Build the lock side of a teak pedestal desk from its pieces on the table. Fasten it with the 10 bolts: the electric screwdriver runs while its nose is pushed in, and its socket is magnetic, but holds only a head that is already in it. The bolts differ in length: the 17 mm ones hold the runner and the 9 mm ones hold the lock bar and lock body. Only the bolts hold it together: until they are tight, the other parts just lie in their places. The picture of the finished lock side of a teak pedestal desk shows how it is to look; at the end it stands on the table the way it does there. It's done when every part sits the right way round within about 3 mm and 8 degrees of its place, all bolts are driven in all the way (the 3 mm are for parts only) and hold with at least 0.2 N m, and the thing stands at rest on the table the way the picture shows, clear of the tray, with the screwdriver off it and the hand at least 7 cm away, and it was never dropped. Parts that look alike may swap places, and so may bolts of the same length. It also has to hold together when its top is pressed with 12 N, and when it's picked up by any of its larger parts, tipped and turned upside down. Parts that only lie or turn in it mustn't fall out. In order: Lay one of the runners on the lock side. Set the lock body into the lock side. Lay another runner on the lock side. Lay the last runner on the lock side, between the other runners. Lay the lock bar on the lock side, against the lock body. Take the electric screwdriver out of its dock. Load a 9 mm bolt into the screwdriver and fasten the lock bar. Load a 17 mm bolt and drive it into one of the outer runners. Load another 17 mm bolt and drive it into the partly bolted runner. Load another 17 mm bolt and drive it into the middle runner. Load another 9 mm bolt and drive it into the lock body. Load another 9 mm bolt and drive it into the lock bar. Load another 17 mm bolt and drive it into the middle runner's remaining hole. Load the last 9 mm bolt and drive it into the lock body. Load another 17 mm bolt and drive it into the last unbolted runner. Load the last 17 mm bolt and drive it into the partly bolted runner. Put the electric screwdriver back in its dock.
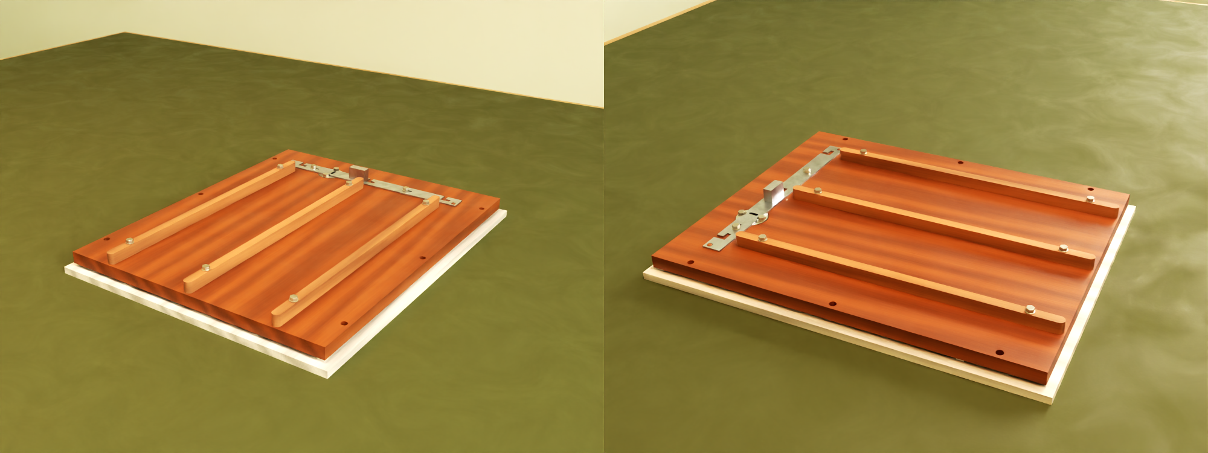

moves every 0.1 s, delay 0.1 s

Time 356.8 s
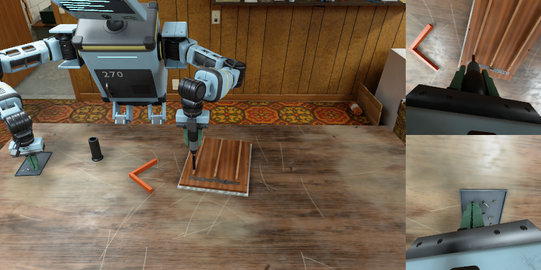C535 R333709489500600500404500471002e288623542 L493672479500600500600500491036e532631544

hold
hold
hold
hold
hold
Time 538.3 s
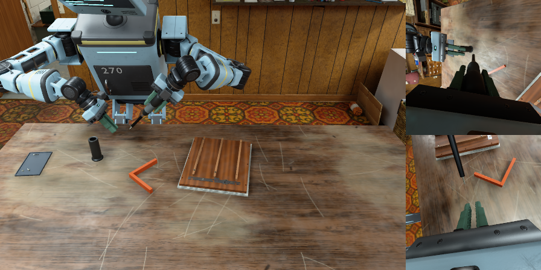C535 R410676507557582494491499400012e303626532 L456649507435576507576565493036e540636558

R451502488500498509500 L550507516498500485500
R450501487500498509500 L552508516498500484500
R449502487500498509500 L552511516499500484500
R449501487500498509500 L551510515499500485500
R448501486501498510500 L549509514498500485500
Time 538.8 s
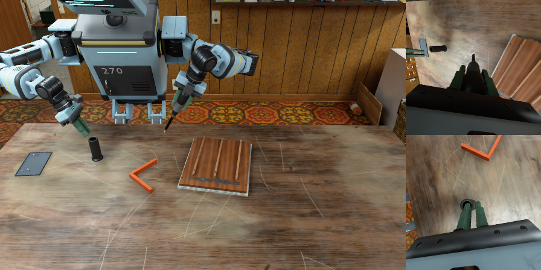C535 R380676499542591496495497400012e291622541 L486654517461592503592539492036e550628574

R447500486501498510500e485491514 L548508515498500485500
R447500488500498509500 L548509516499500485500
R446500488500498509500 L549510516499500484500
R446502488501498510500 L547511515499500485500
R449502487500498510500 L541511513499500487500
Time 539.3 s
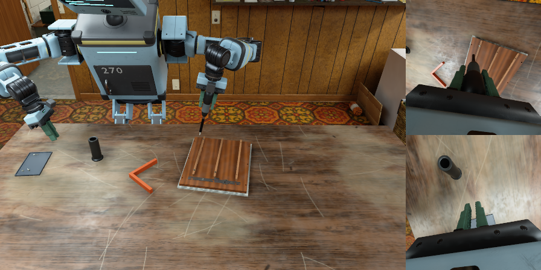C535 R354676493527596498499498400012e283619548 L510659524487599501599513491036e554619591

R454504488500498509500 L530511510499500490500
R458510490501498508500e496497505 L519509506499500494500
R461520491501498509500 L510507502499500497500
R467528492500498509500 L503505500
R474536494500499509500 L501503500
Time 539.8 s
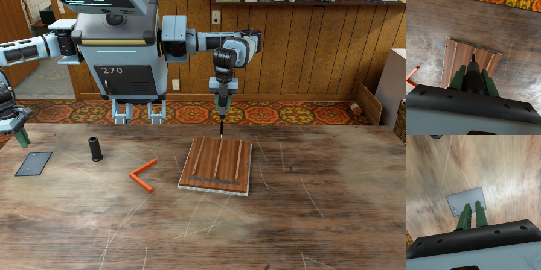C535 R330683487511599499503499400012e281620551 L522665528500600499600500491036e555615598

R481535496500499507504
R486531497500499505500
R491524498500499504500
R496515499500499502497
R499507499500500501500
